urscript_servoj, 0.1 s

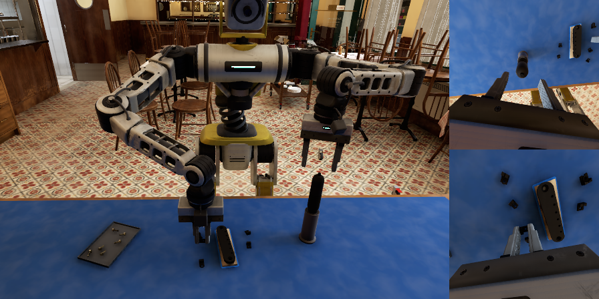R joints 70 31 -96 88 -107 73 -119, 450 -126 43, 0 1 -100, 0 100 1, 16. L joints 88 46 -84 112 91 -95 -135, 409 172 245, 0 0 -100, -34 -94 0, 62. Torso joints 440. Base. Camera 1024 -98 588, -90 4 -44, 4 100 2
servoj([1.2212, 0.5363, -1.6808, 1.5325, -1.8704, 1.2735, -2.0824]) # right
rq_move(217) # right
servoj([1.5388, 0.8108, -1.4630, 1.9485, 1.5796, -1.6570, -2.3514]) # left
rq_move(111) # left
set_torso([0.440])
set_base([0.000, 0.000, 0.0000])

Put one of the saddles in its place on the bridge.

servoj([1.2250, 0.5351, -1.6805, 1.5373, -1.8686, 1.2774, -2.0861]) # right
rq_move(224) # right
